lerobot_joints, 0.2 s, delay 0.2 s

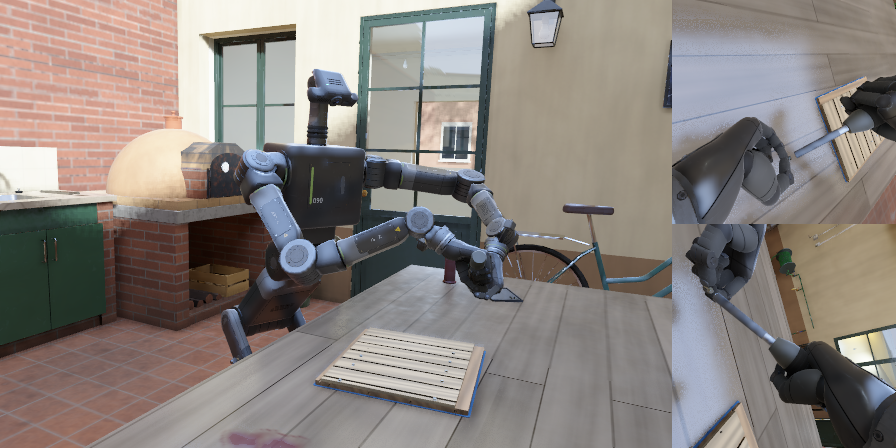R joints 51 3 -45 84 17 -63 -14, 614 52 883, 50 -14 -86, 54 82 18, 0, tips 35 63 103, 20 37 70, 6 35 70, -9 31 65, -21 30 63. L joints 84 55 -104 89 128 -40 52, 492 163 846, -32 -87 -38, -72 -4 70, 0, tips 19 -39 106, 19 -51 108, 7 -45 63, -10 -43 56, -22 -42 51. Torso joints 263. Base. Camera 1284 -923 1198, -77 62 -14, 62 78 3
{"right_j1.pos": 50.7, "right_j2.pos": 3.0, "right_j3.pos": -44.7, "right_j4.pos": 83.9, "right_j5.pos": 16.9, "right_j6.pos": -62.8, "right_j7.pos": -14.3, "right_grip.pos": 0, "right_thumb_x.pos": 35.4, "right_thumb_y.pos": 63.5, "right_thumb_z.pos": 102.5, "right_index_x.pos": 19.8, "right_index_y.pos": 36.6, "right_index_z.pos": 69.8, "right_middle_x.pos": 5.6, "right_middle_y.pos": 35.2, "right_middle_z.pos": 69.5, "right_ring_x.pos": -9.2, "right_ring_y.pos": 30.8, "right_ring_z.pos": 64.9, "right_little_x.pos": -21.5, "right_little_y.pos": 29.5, "right_little_z.pos": 63.2, "left_j1.pos": 84.3, "left_j2.pos": 54.9, "left_j3.pos": -104.5, "left_j4.pos": 88.8, "left_j5.pos": 127.8, "left_j6.pos": -39.7, "left_j7.pos": 51.6, "left_grip.pos": 0, "left_thumb_x.pos": 18.6, "left_thumb_y.pos": -38.9, "left_thumb_z.pos": 105.9, "left_index_x.pos": 19.5, "left_index_y.pos": -51.1, "left_index_z.pos": 107.7, "left_middle_x.pos": 6.7, "left_middle_y.pos": -44.9, "left_middle_z.pos": 62.9, "left_ring_x.pos": -10.0, "left_ring_y.pos": -43.0, "left_ring_z.pos": 55.9, "left_little_x.pos": -21.8, "left_little_y.pos": -41.6, "left_little_z.pos": 51.0, "t1.pos": 263.0, "forward.pos": 0.0, "left.pos": 0.0, "turn_left.pos": 0.0}

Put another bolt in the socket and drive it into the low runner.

{"right_j1.pos": 50.6, "right_j2.pos": 2.8, "right_j3.pos": -44.8, "right_j4.pos": 84.0, "right_j5.pos": 16.9, "right_j6.pos": -63.0, "right_j7.pos": -14.2, "right_grip.pos": 0, "right_thumb_x.pos": 34.7, "right_thumb_y.pos": 65.3, "right_thumb_z.pos": 101.3, "right_index_x.pos": 21.7, "right_index_y.pos": 45.6, "right_index_z.pos": 54.7, "right_middle_x.pos": 4.6, "right_middle_y.pos": 42.3, "right_middle_z.pos": 56.7, "right_ring_x.pos": -10.0, "right_ring_y.pos": 43.8, "right_ring_z.pos": 54.0, "right_little_x.pos": -22.0, "right_little_y.pos": 40.6, "right_little_z.pos": 48.2, "left_j1.pos": 84.3, "left_j2.pos": 54.9, "left_j3.pos": -104.5, "left_j4.pos": 88.8, "left_j5.pos": 127.8, "left_j6.pos": -39.9, "left_j7.pos": 51.6, "left_grip.pos": 0, "left_thumb_x.pos": 19.6, "left_thumb_y.pos": -50.9, "left_thumb_z.pos": 97.9, "left_index_x.pos": 21.2, "left_index_y.pos": -41.2, "left_index_z.pos": 101.7, "left_middle_x.pos": 6.7, "left_middle_y.pos": -44.5, "left_middle_z.pos": 62.8, "left_ring_x.pos": -10.1, "left_ring_y.pos": -43.3, "left_ring_z.pos": 55.8, "left_little_x.pos": -21.4, "left_little_y.pos": -41.6, "left_little_z.pos": 50.9, "t1.pos": 263.0, "forward.pos": 0.0, "left.pos": 0.0, "turn_left.pos": 0.0}
